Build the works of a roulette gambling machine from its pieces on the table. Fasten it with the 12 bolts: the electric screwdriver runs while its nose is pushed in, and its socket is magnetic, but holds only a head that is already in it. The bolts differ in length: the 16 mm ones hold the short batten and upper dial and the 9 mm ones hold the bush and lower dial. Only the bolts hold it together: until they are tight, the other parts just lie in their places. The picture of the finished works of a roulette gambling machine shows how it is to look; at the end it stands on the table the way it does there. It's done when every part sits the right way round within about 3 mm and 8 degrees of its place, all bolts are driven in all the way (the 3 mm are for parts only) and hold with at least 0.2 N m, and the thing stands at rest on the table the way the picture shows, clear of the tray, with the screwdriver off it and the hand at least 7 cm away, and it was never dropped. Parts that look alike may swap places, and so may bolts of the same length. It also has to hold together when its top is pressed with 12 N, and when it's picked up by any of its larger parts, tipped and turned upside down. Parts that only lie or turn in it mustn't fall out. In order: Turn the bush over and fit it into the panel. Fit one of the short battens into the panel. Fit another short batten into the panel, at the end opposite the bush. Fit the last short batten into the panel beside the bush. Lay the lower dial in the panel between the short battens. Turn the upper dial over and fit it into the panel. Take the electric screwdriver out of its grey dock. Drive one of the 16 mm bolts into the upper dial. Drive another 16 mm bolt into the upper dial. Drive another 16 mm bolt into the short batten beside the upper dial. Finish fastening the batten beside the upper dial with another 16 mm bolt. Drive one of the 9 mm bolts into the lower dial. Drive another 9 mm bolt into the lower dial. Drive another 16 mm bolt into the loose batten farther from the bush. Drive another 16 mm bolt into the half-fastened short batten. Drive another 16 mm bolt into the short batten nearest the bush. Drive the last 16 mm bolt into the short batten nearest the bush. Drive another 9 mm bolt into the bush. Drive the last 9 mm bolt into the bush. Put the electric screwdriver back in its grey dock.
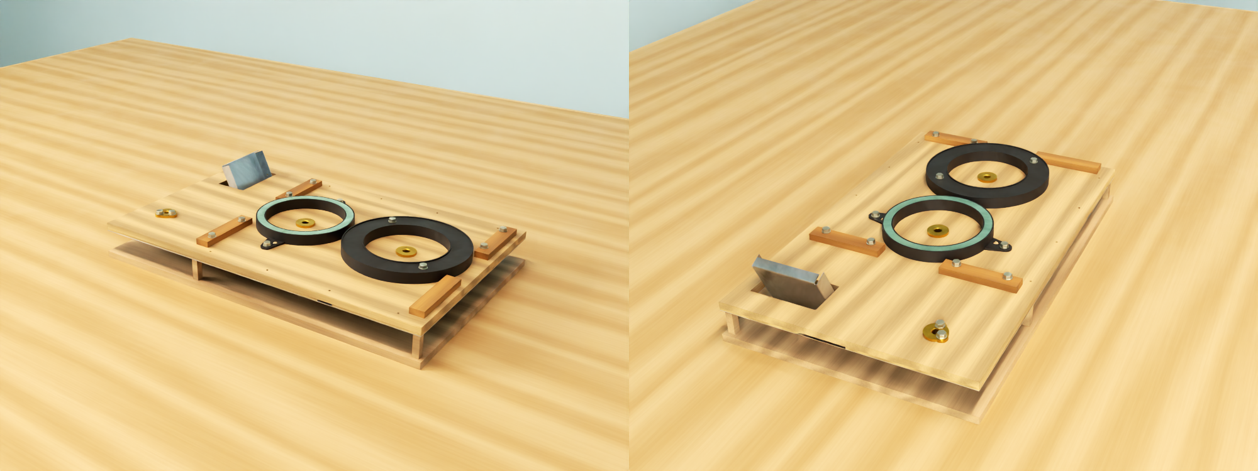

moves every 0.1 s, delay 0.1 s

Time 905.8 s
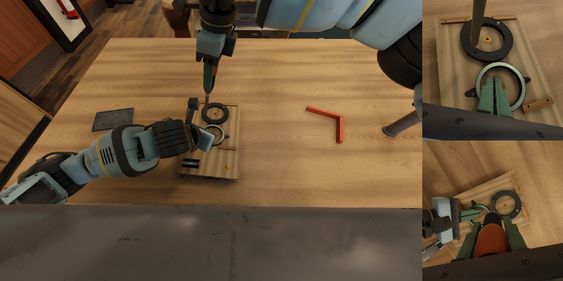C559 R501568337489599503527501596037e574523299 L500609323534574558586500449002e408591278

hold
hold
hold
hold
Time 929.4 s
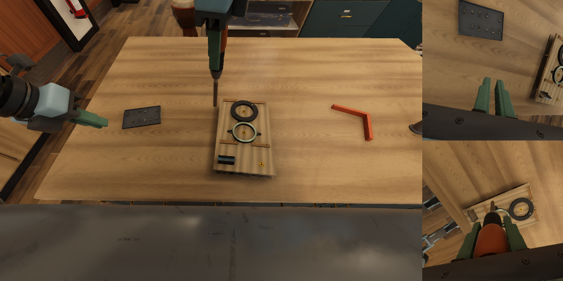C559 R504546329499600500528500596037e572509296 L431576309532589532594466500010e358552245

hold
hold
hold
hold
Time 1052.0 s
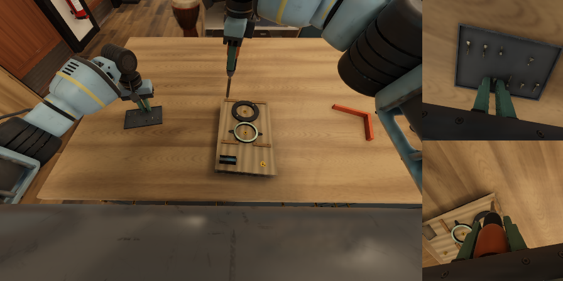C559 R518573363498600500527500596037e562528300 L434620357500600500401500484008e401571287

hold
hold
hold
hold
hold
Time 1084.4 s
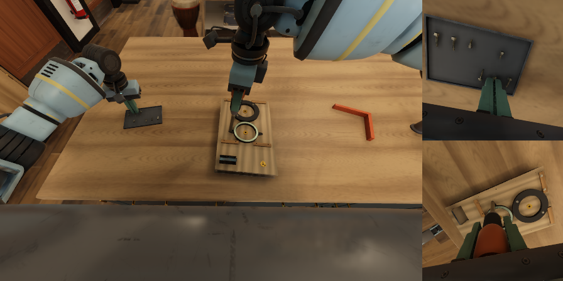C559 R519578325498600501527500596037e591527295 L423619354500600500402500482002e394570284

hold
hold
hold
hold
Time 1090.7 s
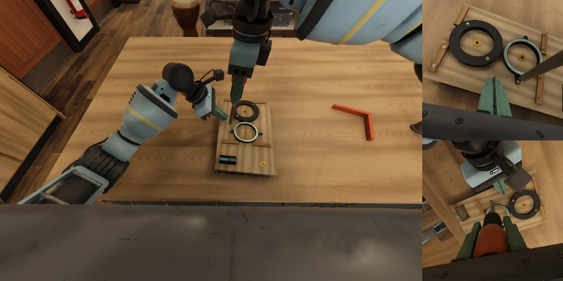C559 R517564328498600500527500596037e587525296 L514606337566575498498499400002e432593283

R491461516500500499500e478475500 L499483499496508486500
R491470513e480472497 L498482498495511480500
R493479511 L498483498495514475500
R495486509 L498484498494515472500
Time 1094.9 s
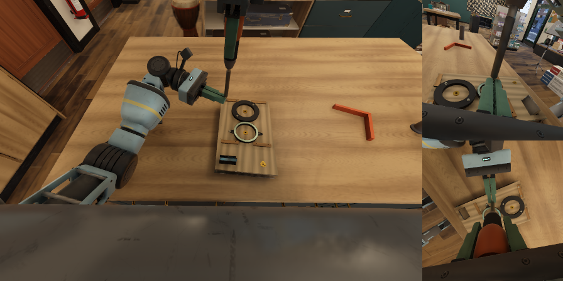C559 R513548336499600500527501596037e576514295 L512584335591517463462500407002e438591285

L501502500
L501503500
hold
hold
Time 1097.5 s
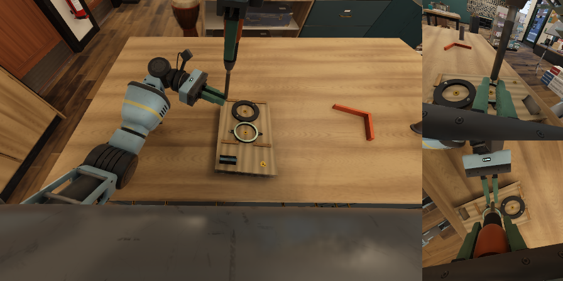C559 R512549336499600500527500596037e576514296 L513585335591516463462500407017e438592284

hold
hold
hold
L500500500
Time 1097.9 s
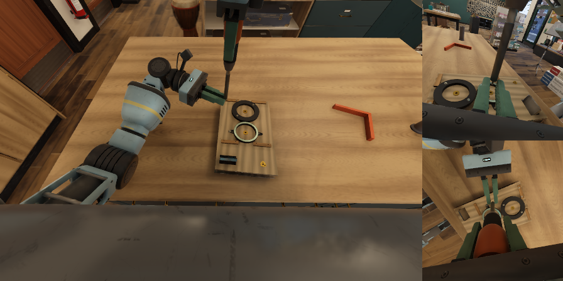C559 R512549336498600500527501596037e576514296 L513585335591516463462500407011e438592284

L498500501
R500496500 L495500502
R500494500 L492499503
R501492499 L491499504501500500500
R505494497 L487501504504501502503
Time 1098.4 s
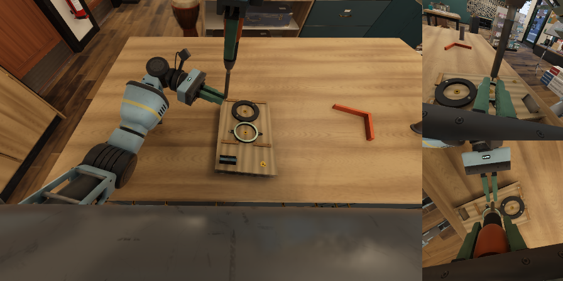C559 R512548336499600500527500596037e576513295 L510585336591516463462500407011e437591285

R513498495 L480505504509501505500
R520504493 L472510505516502508495
R524511490e529504495 L464515506523505512500
R526516487 L459518507529507516500
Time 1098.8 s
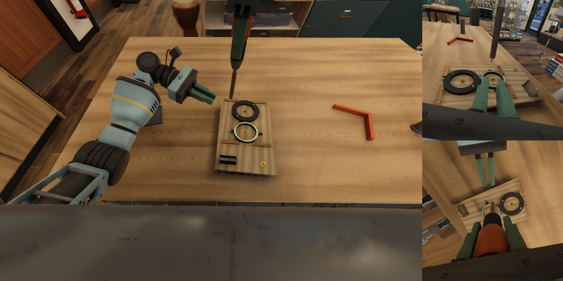C559 R519549333498600500527500596037e585514294 L500588339588531465459513410008e429588286

R527517486 L457519508530509518500
R529518487 L455521508530511519500
R528517488 L454518508529514519500
R528518488 L452518507527516520500e466485499
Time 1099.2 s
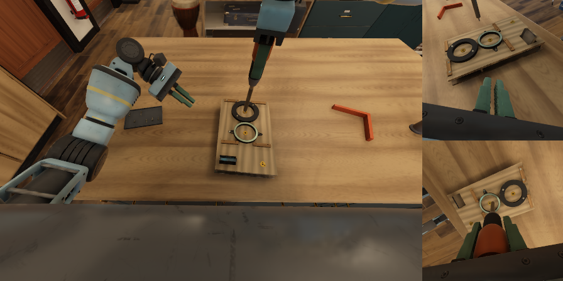C559 R531558328498600501527500596037e599520290 L481597342570567476439537430008e416584287

R527518489500500500500 L452517507525517521500e463481498
R525518490 L452517507523518522500
R521517492 L453517507520519522500
R516515494 L458517506517517521500
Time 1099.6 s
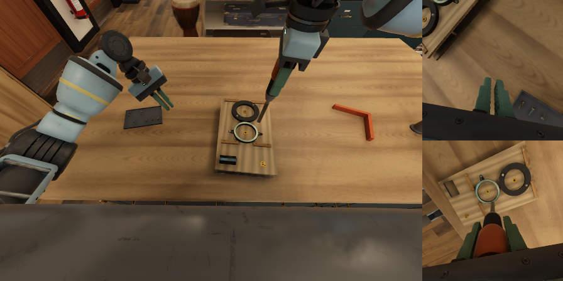C559 R542566323498600501527500596037e610525285 L459604345539592491413533464008e403577285

R511513496 L468517505513514517500
R508509497 L480516504508510512500
R505505498e505500496 L491516503504505506500
R502503499 L498514501e499503498
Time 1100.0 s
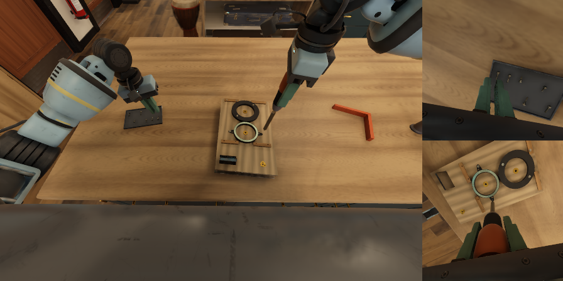C559 R547571322498600501527500596037e614527283 L447612347517599502402517486008e398577283

L500510499500500501500
L501504500
hold
hold
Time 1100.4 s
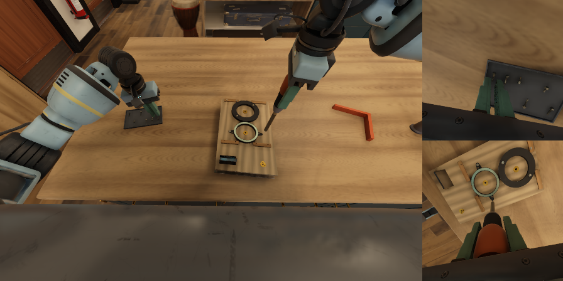C559 R547572321498600500527500596037e614527282 L447616347515599502402516486008e398577282

hold
hold
hold
L500500500
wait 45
R499500500 L500501500
R498502500 L500503500500500499500
R498504500 L500506500
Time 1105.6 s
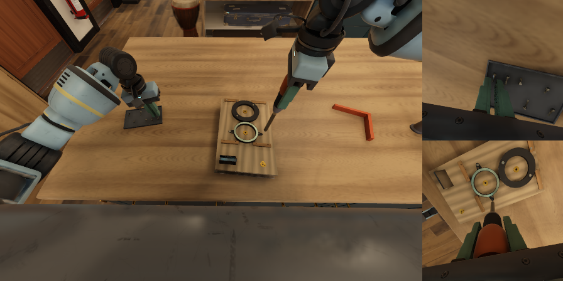C559 R547572321498600501527500596037e614527283 L447616347516599502402516486008e398577282

R497505500 L500506501
R496505501 L501506501500499500500
R497504501 L501506501
R499503501 L501505500500500499500
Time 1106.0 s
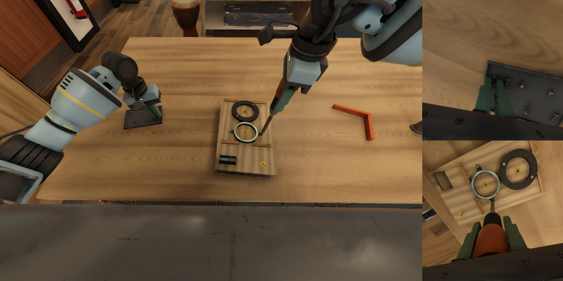C559 R546575322498600500527500596037e613528284 L447619348516599502402516485008e399579282

hold
L500501500
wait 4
L501502500500500500503
L501502499500500500503
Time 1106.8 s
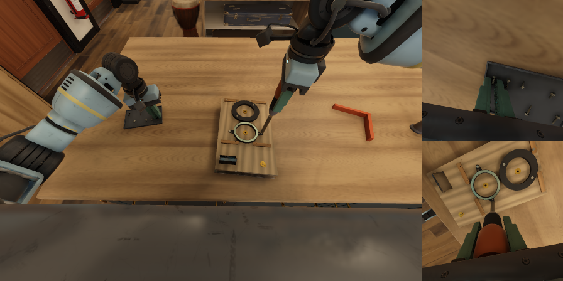C559 R546575322498600501527500596037e613528284 L448619348517599502403517485008e399579282

L500503499500500500497
hold
hold
R500499500 L502502499499500500497
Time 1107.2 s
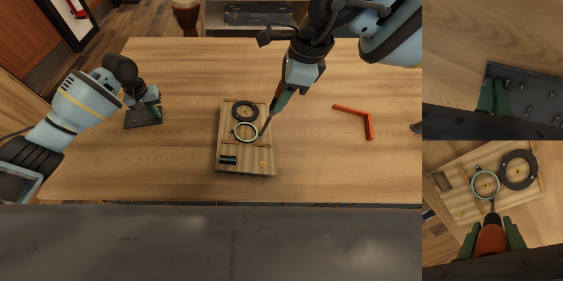C559 R545575322498600501527500596037e613528284 L447619348517599503403517485004e399579281

hold
L501502500500500500505
L500502500
L498502500499500502500
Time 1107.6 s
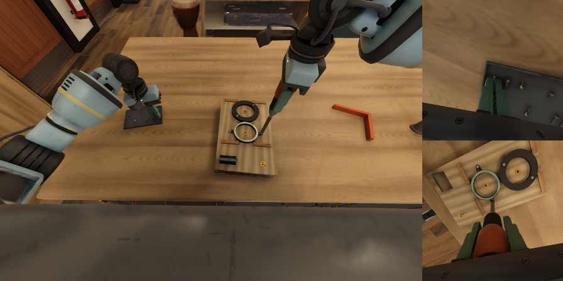C559 R546575322498600501527500596037e613528284 L447619348516599503403517485004e399579282

L497502499499500507500
L497502499499500510500
L497503500498500511500
L498502500498500509500
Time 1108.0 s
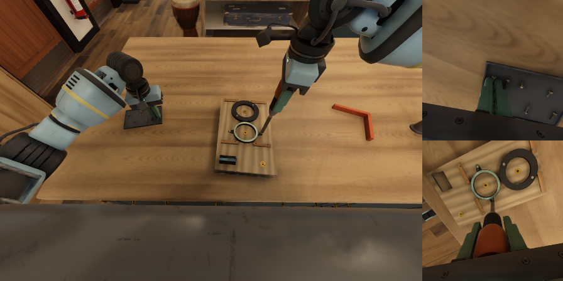C559 R545575322498600501527500596037e613528284 L447619348506600501401506485003e402577284

hold
hold
L498501500500500500495
hold
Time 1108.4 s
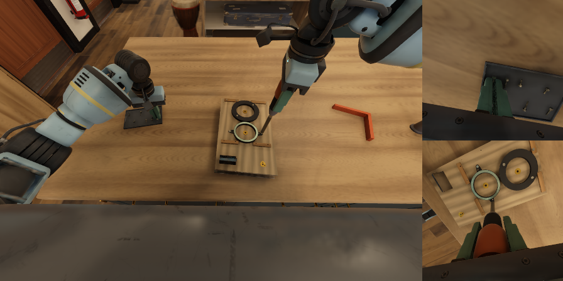C559 R545575322498600501527500596037e613528284 L447620348500600500401500485004e403577285

hold
hold
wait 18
R500500500
R500501501
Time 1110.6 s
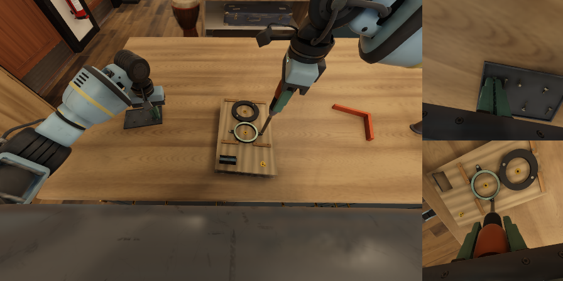C559 R546575322498600501527500596037e613528284 L446620348500600500401500485002e403577285

R500503501
R500503501
R499502501
R500501501
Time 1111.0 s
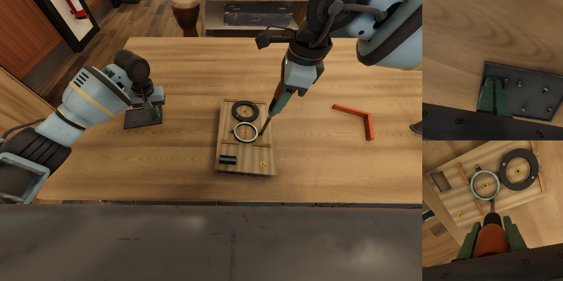C559 R545577322498600500527500596037e613529284 L446620348500600500401500485002e403577285

hold
R500499500
hold
hold
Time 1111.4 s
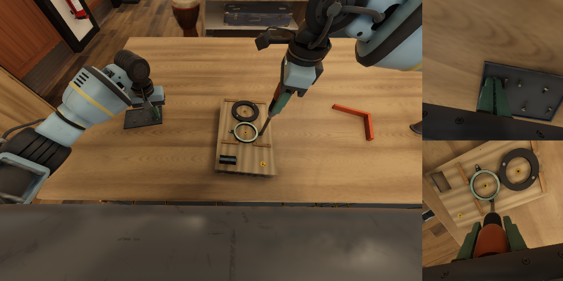C559 R546577322498600500527500596037e613529284 L446620348500600500401500485002e403577285

R500501500
R500503500
R500505500
R500506501
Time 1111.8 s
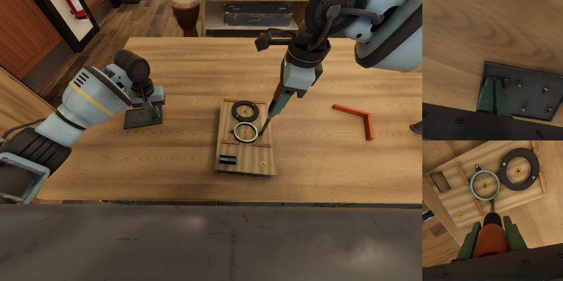C559 R546578322498600500527500596037e613530284 L446620348500600500401500485002e403577285

hold
hold
hold
R500505501
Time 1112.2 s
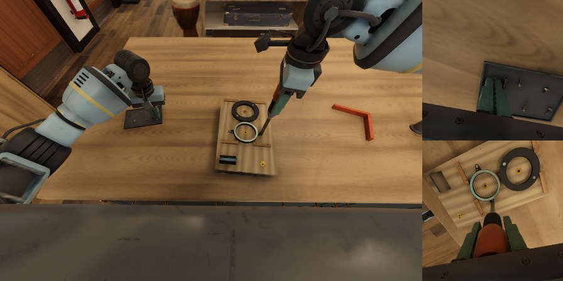C559 R546578322498600500527500596037e613530284 L446620348500600500401500485002e403577285

hold
hold
hold
hold
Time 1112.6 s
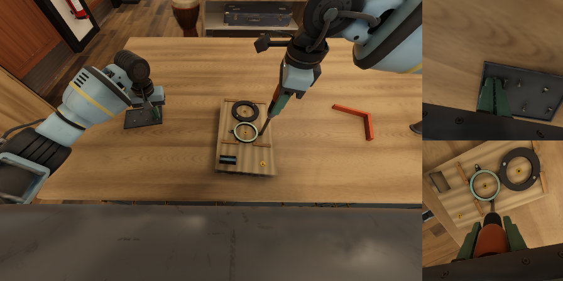C559 R546578322498600500527500596037e613530284 L446620348500600500401500485002e403577285

hold
hold
hold
R500504500
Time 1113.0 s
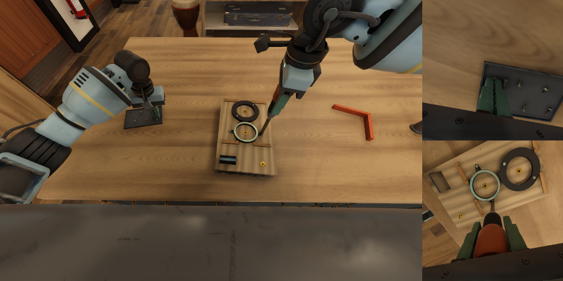C559 R546578322498600500527500596037e613530284 L446620348500600500401500485002e403577285

hold
R500505501
L500499500
L500496499
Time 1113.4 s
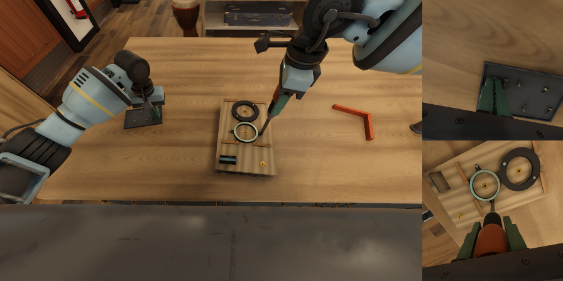C559 R546579322499600500527500596037e613530284 L446620348500600500401500485002e403577285

L500493499
L501491500
R500505500 L506490500500497498500
L514488499500493496500
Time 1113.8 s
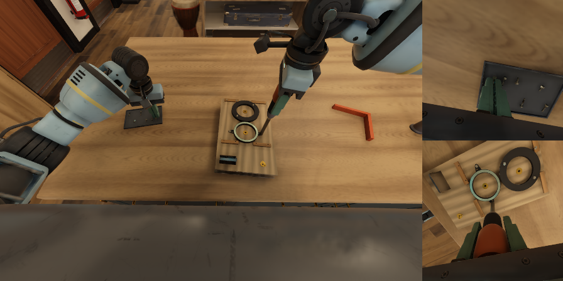C559 R546579322499600500527500596037e613530284 L447616347502600500401502483002e403576286

L524488497499487494500
L536490495498481491500
R500505501 L544492493497477489500e515505504
L549492492496475487500e513503504
